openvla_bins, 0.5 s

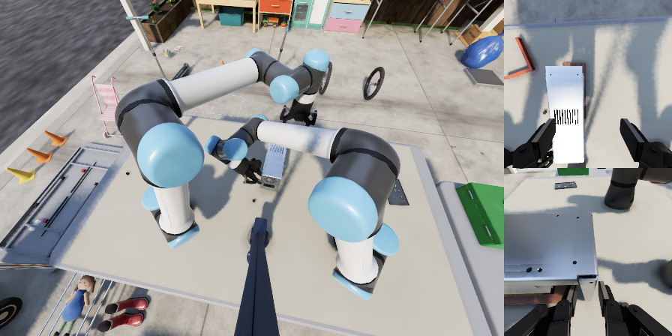R 37 46 808, 69 50 53, -25 85 -47, 30. L 192 -187 749, -1 49 87, 98 20 -10, 85. Camera 846, 0 -49 -87

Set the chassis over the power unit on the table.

128 128 128 128 126 129 1 128 128 128 128 128 128 255
